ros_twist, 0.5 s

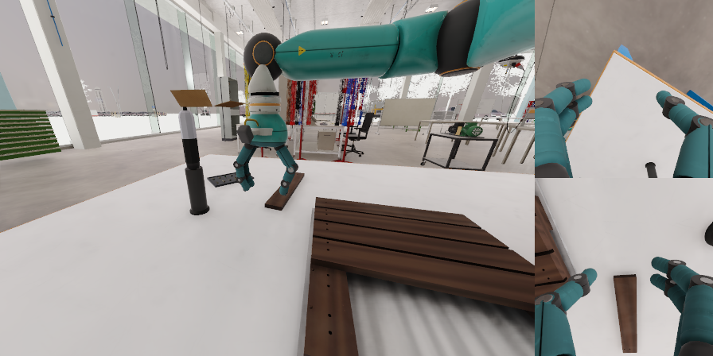R 495 -222 84, 1 0 -100, 80 60 0, 66, tips 0 -42 146, 12 41 146, -12 41 146. L 601 376 168, 0 0 -100, 96 -29 0, 79, tips 0 49 145, 12 -48 147, -12 -48 146. Base. Head -30 20. Camera 182 -47 231, 81 -47 -34, -50 -87 0

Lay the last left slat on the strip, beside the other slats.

right_twist: {linear: {x: 0.033, y: -0.044, z: -0.003}, angular: {x: 0.00, y: 0.00, z: -0.98}}
right_gripper: {position: 0.066}
right_thumb: {thumb_x: 0.000, thumb_y: 0.000, thumb_z: 0.000}
right_index: {index_x: 0.000, index_y: 0.000, index_z: 0.000}
right_middle: {middle_x: 0.000, middle_y: 0.000, middle_z: 0.000}
left_twist: {linear: {x: 0.000, y: 0.000, z: 0.000}, angular: {x: 0.00, y: 0.00, z: 0.00}}
left_gripper: {position: 0.080}
left_thumb: {thumb_x: 0.000, thumb_y: 0.000, thumb_z: 0.000}
left_index: {index_x: 0.000, index_y: 0.000, index_z: 0.000}
left_middle: {middle_x: 0.000, middle_y: 0.000, middle_z: 0.000}
cmd_vel: {linear: {x: 0.000, y: 0.000}, angular: {z: 0.000}}
head: {pan: 0.00, tilt: 0.00}
